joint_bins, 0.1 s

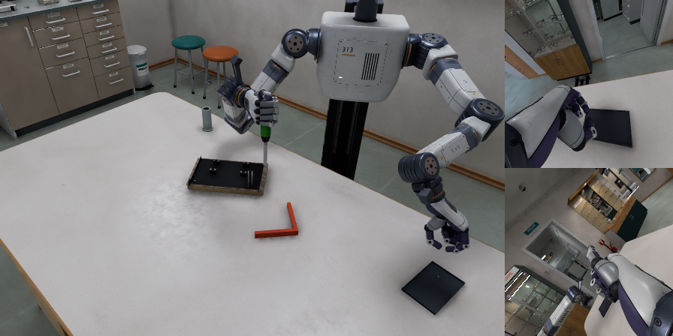R joints 17 33 10 118 90 -53 58, 524 -201 389, 9 99 6, 100 -9 4, 0, tips 54 100 78, 22 35 61, 6 28 62, -11 29 67, -28 40 74. L joints 74 21 -79 64 36 -96 125, 717 221 121, 25 -5 -97, -18 -98 1, 1, tips 17 -35 106, 19 -59 108, 6 -44 74, -10 -40 66, -21 -39 59. Torso joints 664. Base. Camera 1452 -121 856, -79 -15 -59, -19 98 0

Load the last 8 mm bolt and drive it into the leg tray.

128 128 128 127 129 128 127 0 128 128 128 128 128 128 128 128 128 128 128 128 128 128 128 128 127 128 126 128 128 128 4 128 128 128 128 128 128 128 128 128 128 128 128 128 128 128 128 124 121 133
